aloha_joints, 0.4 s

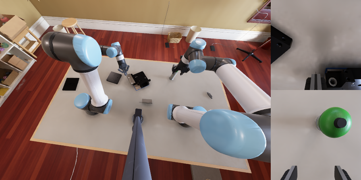R joints -2 -18 127 109 90 -2, 401 -299 200, 0 0 -100, 0 -100 0, 58. L joints 4 18 115 102 69 31, 437 176 59, -49 -33 -81, 55 -83 0, 0. Camera -100 7 842, 42 5 -91, 12 -99 0
[0.064, 0.311, 2.001, 1.782, 1.208, 0.548, 0.00, -0.035, -0.320, 2.218, 1.894, 1.574, -0.032, 0.68]

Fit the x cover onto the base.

[0.072, 0.321, 1.991, 1.783, 1.202, 0.554, 0.00, -0.035, -0.320, 2.218, 1.894, 1.574, -0.032, 0.68]
